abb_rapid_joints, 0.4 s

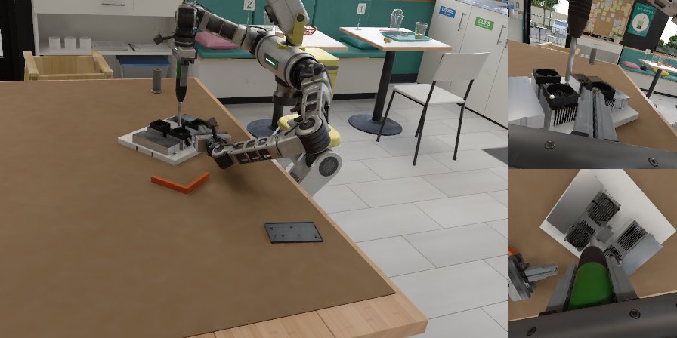R joints 109 15 -88 87 -73 98 -106, 428 -16 245, 2 0 -100, 0 -100 0, 37. L joints 62 62 -94 103 3 50 -124, 380 99 109, 0 -100 0, -100 0 0, 2. Torso joints 320. Base. Camera 946 1704 818, -39 -81 -44, -92 38 11
T_ROB_R: MoveAbsJ [109.0,15.4,-87.9,87.4,-73.0,97.6,-106.4], vmax, fine, tool0;
T_ROB_R: g_MoveTo 37.3;
T_ROB_L: MoveAbsJ [61.7,62.5,-94.3,102.7,2.6,50.0,-123.9], vmax, fine, tool0;
T_ROB_L: g_MoveTo 2.3;
Set_torso [319.6];
Set_base [0.0,0.0,0.0];

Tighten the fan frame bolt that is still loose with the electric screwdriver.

T_ROB_R: MoveAbsJ [109.0,15.6,-89.2,87.9,-72.7,96.4,-106.5], vmax, fine, tool0;
T_ROB_R: g_MoveTo 0.1;
T_ROB_L: MoveAbsJ [61.8,62.5,-94.3,102.7,2.6,49.9,-123.7], vmax, fine, tool0;
T_ROB_L: g_MoveTo 4.9;
Set_torso [318.4];
Set_base [-0.1,0.0,0.0];
